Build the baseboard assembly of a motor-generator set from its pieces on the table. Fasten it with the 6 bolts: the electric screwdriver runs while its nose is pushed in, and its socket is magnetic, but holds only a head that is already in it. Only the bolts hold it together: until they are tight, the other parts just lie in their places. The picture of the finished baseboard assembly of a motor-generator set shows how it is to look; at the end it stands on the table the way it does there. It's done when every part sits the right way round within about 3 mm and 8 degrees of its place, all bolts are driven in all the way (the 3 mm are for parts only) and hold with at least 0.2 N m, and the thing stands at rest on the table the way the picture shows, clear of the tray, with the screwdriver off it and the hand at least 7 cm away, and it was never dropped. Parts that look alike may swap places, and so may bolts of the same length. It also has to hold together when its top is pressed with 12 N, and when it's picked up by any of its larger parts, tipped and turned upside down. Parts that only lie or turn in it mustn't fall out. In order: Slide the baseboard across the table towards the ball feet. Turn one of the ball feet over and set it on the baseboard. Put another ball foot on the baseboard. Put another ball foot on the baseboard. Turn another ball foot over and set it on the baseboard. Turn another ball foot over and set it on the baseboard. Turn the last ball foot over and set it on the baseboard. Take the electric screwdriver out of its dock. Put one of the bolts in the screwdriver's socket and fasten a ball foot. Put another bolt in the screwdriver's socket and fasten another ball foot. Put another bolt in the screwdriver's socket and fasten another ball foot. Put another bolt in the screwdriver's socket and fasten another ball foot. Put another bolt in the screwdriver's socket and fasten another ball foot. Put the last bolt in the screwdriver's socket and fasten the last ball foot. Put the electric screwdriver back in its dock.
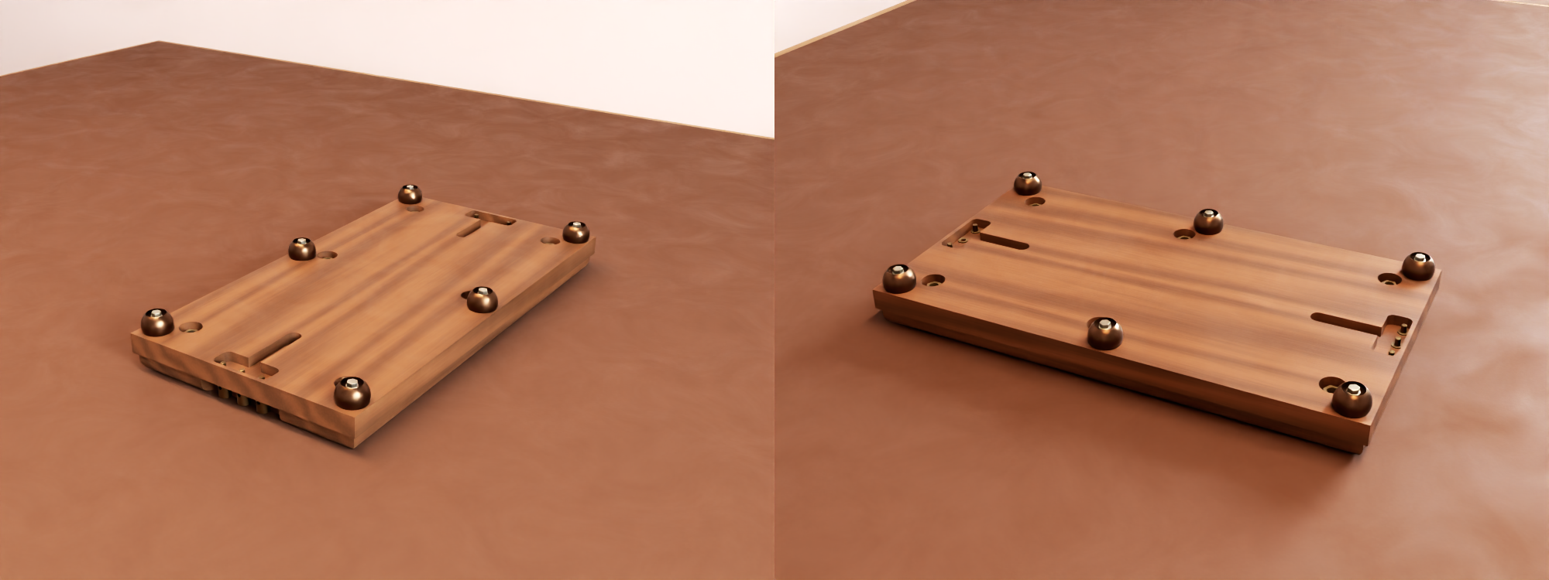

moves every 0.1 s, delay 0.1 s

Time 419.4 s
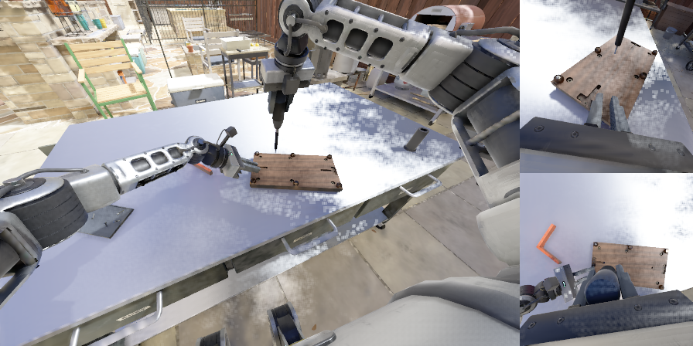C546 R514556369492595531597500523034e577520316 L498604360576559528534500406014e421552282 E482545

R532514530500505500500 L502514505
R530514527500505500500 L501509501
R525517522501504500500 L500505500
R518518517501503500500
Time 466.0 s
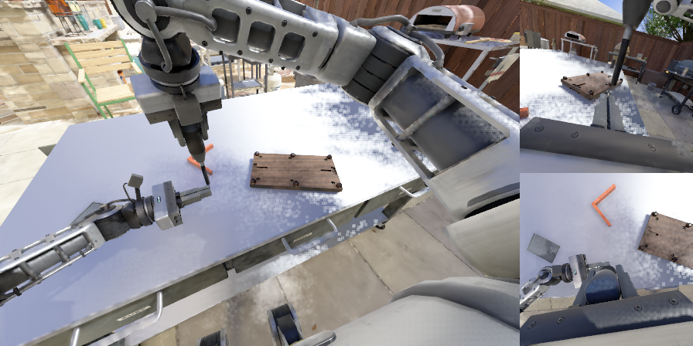C546 R465551325485595528588500547034e542518321 L466590324589505545545500411002e383566239 E482545

R498504501
R499503501 L500499500
R499501501
hold
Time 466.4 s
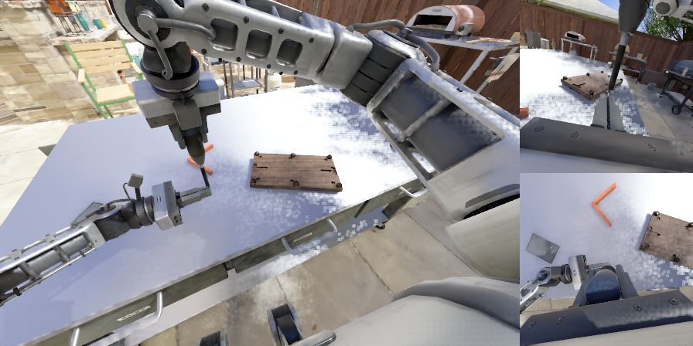C546 R464553325485595528588500547034e541519321 L466590324589505545545500411002e383566239 E482545

hold
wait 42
R501500500
R501502500
R501503500
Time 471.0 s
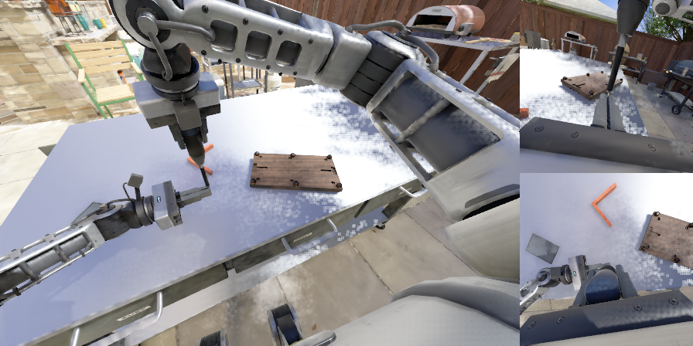C546 R464553325485595528588500547034e541519321 L466590324589505545545500411002e383566239 E482545

R501504500
R500504500
R500504500
R500505499
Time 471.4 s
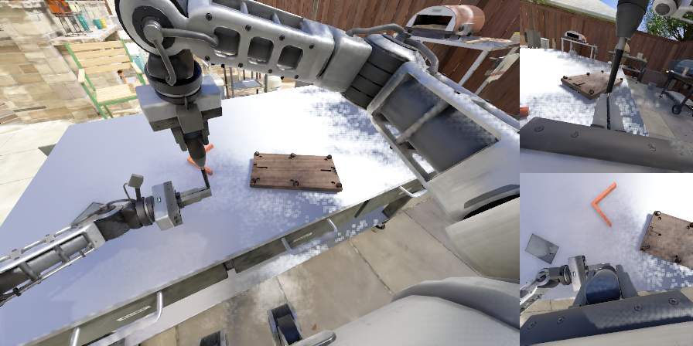C546 R464555325485595528588500547034e542520321 L466591324589506545545500411002e383566239 E482545

R500506499
R500506499
R500506499
R500505499500499500500
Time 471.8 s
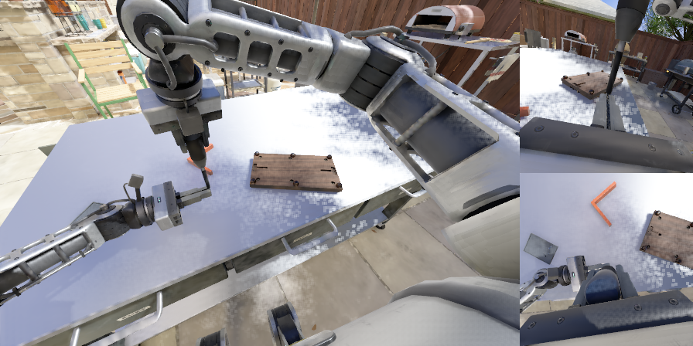C546 R464556325485595529588500547034e542520321 L465591324589506545545500411002e383566239 E482545

R500505499
R500505500
R500505500
hold
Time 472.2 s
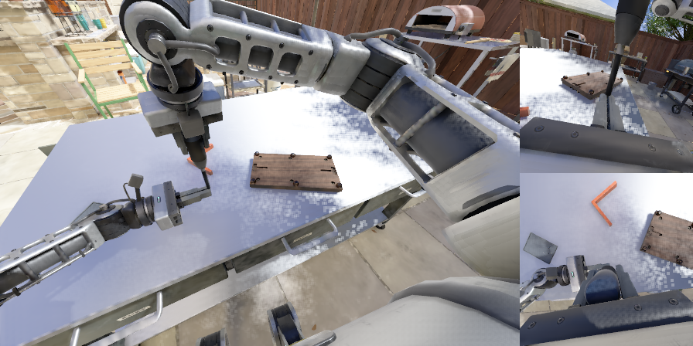C546 R464556325484594529588500548034e542521321 L465591324589506545545500411002e383566239 E482545

R500504500
hold
hold
hold
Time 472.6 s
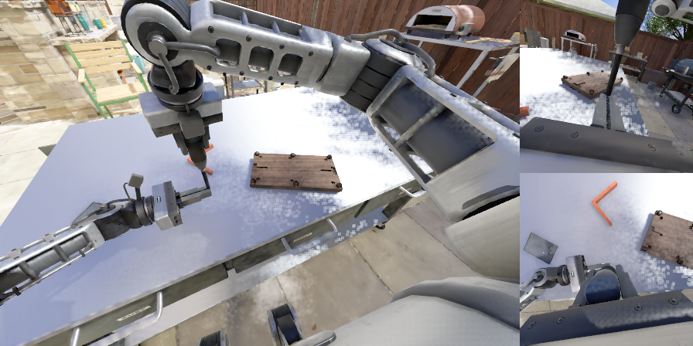C546 R464557325484594529588500548034e542521321 L465591324589506545545500411003e383566239 E482545

hold
hold
hold
L500498500500499499507
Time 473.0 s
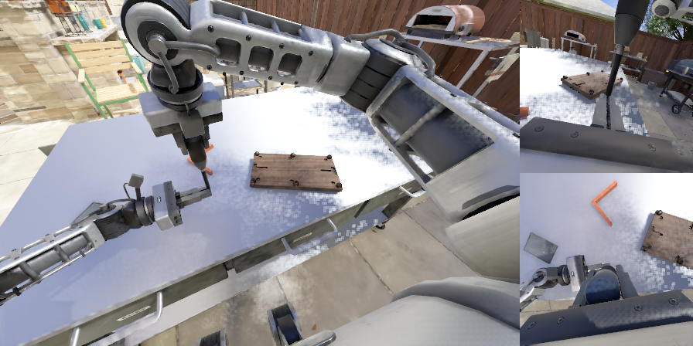C546 R464557325484595529588500548034e542521321 L466591324589506545545500411003e383566239 E482545

hold
L500498499501500500500
L500498500
hold
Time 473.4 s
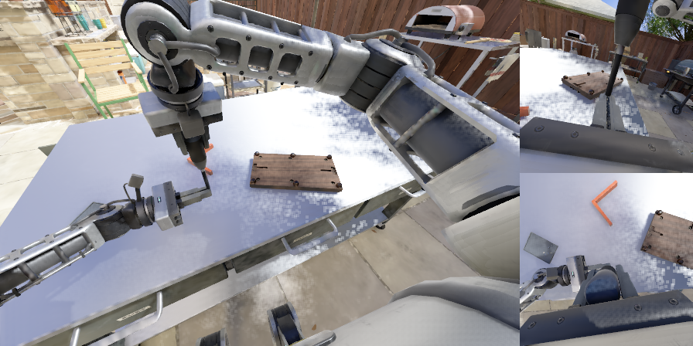C546 R464557325484594529588500548034e542521321 L465591324589506545546500411003e383566239 E482545

L500497500500500499500
hold
L500498500
hold
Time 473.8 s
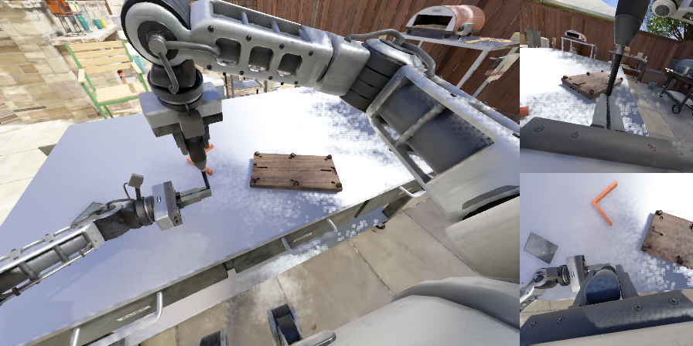C546 R464557325484595528588501548034e542521321 L465590324589506545545500411003e383566239 E482545

hold
hold
hold
hold
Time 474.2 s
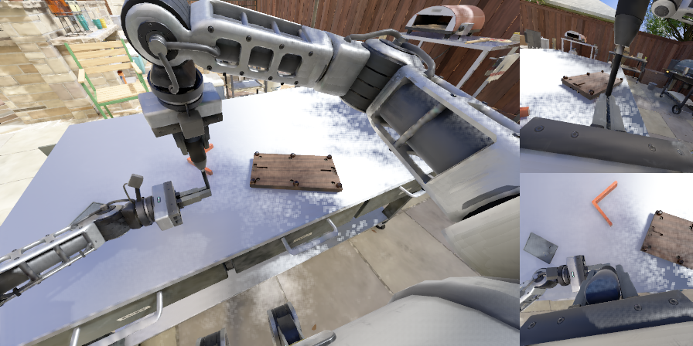C546 R464557325484595529588500548034e542521321 L466591324589506545545500411003e383566239 E482545

hold
hold
hold
hold
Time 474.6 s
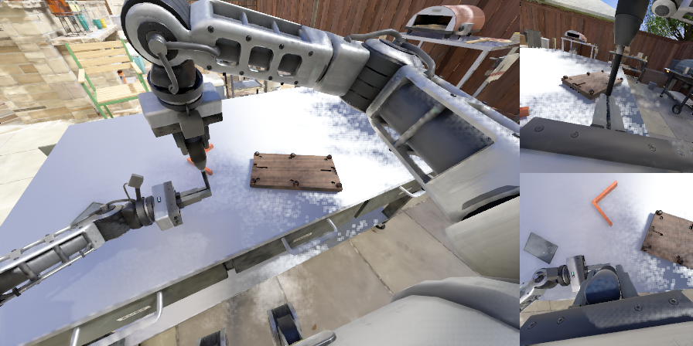C546 R464557325484594529588500548034e542521321 L466591324589506545545500411003e383566239 E482545

L500498500
hold
hold
hold
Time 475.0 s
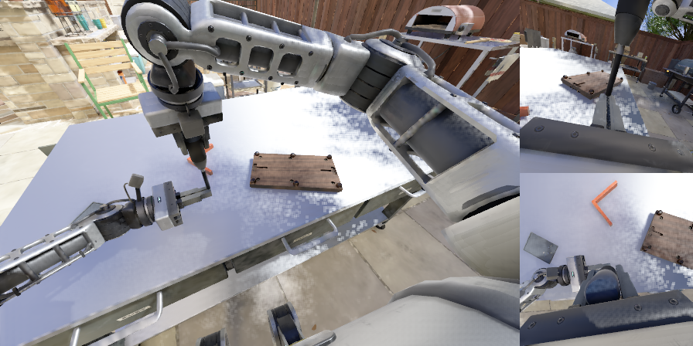C546 R464557325484594529588500548034e542521321 L466591324589507545545500411003e383566239 E482545

hold
hold
hold
hold
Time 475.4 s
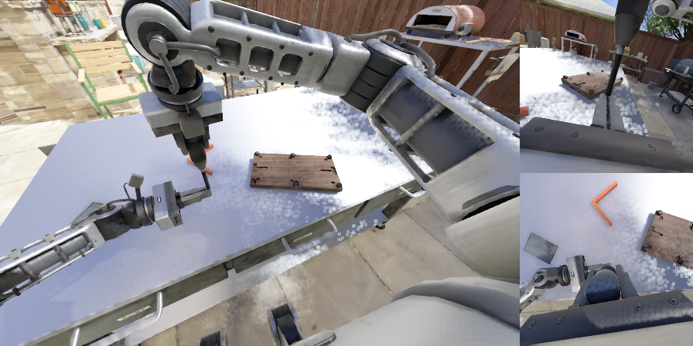C546 R464557325484594529588500548034e542521321 L466591324589506545545500411003e383566239 E482545

hold
hold
hold
hold
